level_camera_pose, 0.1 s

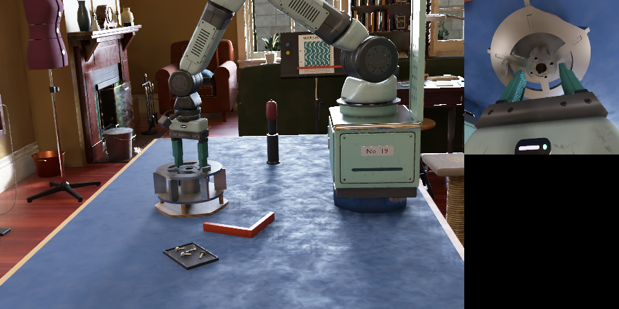R -133 407 1540, -1 100 3, -88 -2 47, 68. Camera 528, -1 25 97, 100 5 0
R467602635499600503412498547068

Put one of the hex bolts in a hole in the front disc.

R466595631499600503412498548071
